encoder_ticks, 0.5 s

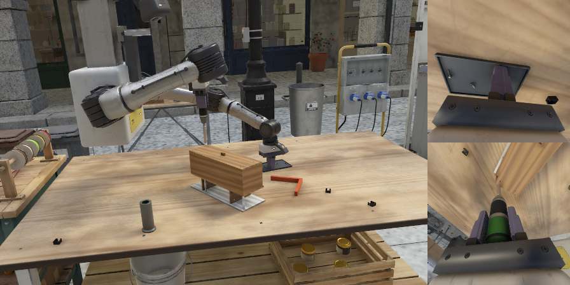R joints 110 8 -90 112 109 -85 111, 349 67 340, 0 0 -100, -14 -99 0, 33. L joints 74 22 -98 61 84 -70 -31, 635 164 19, 0 -2 -100, -95 -31 0, 0. Torso joints 307. Base. Camera 434 -1362 629, -3 95 -30, 100 2 -6
3294,2142,1021,3326,3290,1079,3311,33,2894,2298,929,2744,3006,1252,1699,0,307,0,0,2048

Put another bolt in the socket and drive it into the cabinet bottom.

3291,2143,1018,3328,3284,1082,3312,1,2901,2301,932,2751,3008,1244,1702,14,307,0,0,2048
